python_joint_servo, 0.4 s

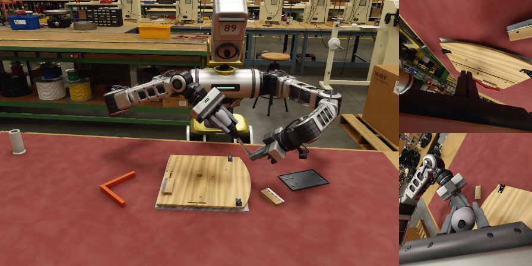R joints 88 43 -66 109 -86 58 -142, 472 -19 219, 34 73 -59, 60 -65 -46, 33. L joints 90 29 -89 66 -40 90 -69, 470 65 108, -45 -62 -64, 89 -37 -26, 2. Torso joints 241. Base. Camera 1408 -137 628, -91 2 -42, 2 100 0
right.servo_j([1.534, 0.745, -1.152, 1.908, -1.504, 1.011, -2.483])
right.gripper.move(0.033)
left.servo_j([1.579, 0.508, -1.554, 1.144, -0.702, 1.575, -1.206])
left.gripper.move(0.002)
torso.move(0.241)
base.move(0.000, 0.000, 0.000)

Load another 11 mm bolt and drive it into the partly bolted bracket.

right.servo_j([1.535, 0.741, -1.151, 1.904, -1.497, 1.014, -2.488])
right.gripper.move(0.023)
left.servo_j([1.580, 0.505, -1.554, 1.143, -0.703, 1.576, -1.204])
left.gripper.move(0.016)
